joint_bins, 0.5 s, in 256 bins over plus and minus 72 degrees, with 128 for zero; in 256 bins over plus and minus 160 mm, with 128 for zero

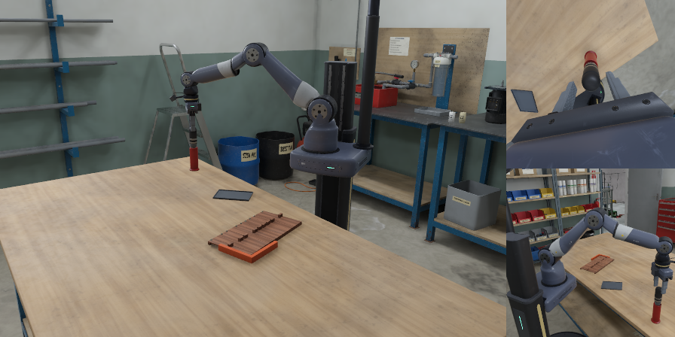R joints 81 58 47 0 75 -32, 150 -605 211, -1 0 -100, -76 -65 0, 58. Torso joints 536. Base. Camera 1857 619 660, -84 -44 -30, -47 88 0

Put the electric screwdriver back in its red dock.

128 123 122 128 139 128 135 128 128 128 128
